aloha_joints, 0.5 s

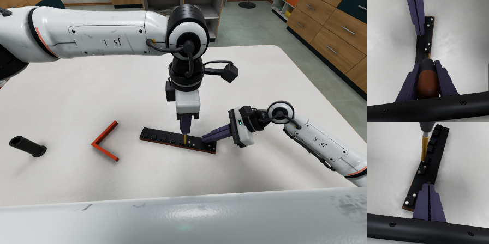R joints 17 49 -33 113 -96 65 -52, 386 -106 32, 6 71 -70, 100 -9 0, 2. L joints 96 11 -91 101 -84 89 0, 373 -22 162, 0 0 -100, -100 0 0, 32. Torso joints 326. Base. Camera 140 -4 523, 56 -3 -83, -5 -100 0
[1.678, 0.186, -1.588, 1.766, -1.464, 1.551, 0.006, 0.25, 0.292, 0.850, -0.575, 1.977, -1.673, 1.142, -0.902, 0.01, 0.326, 0.000, 0.000, 0.000]

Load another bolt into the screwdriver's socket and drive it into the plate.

[1.671, 0.183, -1.595, 1.761, -1.471, 1.546, 0.003, 0.17, 0.288, 0.842, -0.587, 1.968, -1.692, 1.137, -0.904, 0.00, 0.325, 0.000, 0.000, 0.000]
